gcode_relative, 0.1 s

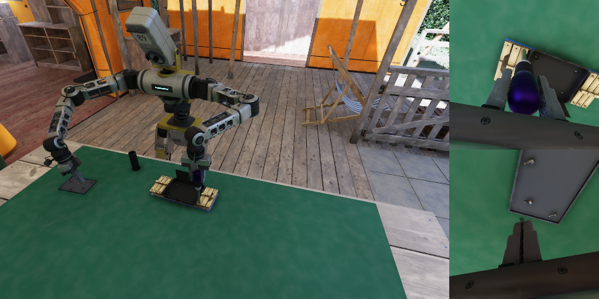R 531 -251 64, -1 28 -96, -83 -54 -15, 2. L 457 329 182, 1 0 -100, 10 -100 0, 35. Base. Camera 1111 638 852, -78 -23 -59, -30 95 2

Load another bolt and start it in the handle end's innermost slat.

T1 G91 G1 X-1.8 Y6.1 Z2.3 A1.7 B-2.4 C7.3 S0.5
T2 G91 G1 X0.0 Y0.0 Z0.0 A0.0 B0.0 C0.0 S0.0
